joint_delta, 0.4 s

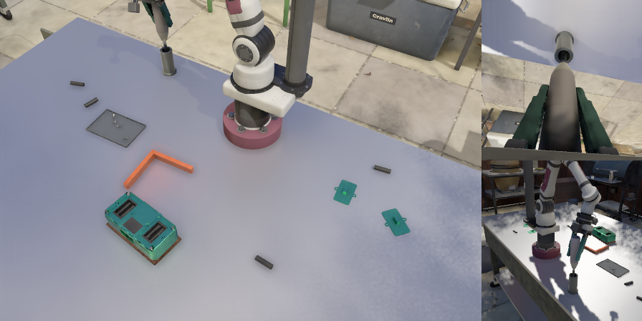R joints 91 17 112 -41 60 81, -90 -365 185, -34 -4 -94, 13 -99 0, 37. Camera 783 442 936, -54 -34 -77, -52 86 -1

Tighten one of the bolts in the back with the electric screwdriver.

R450413462496647387490
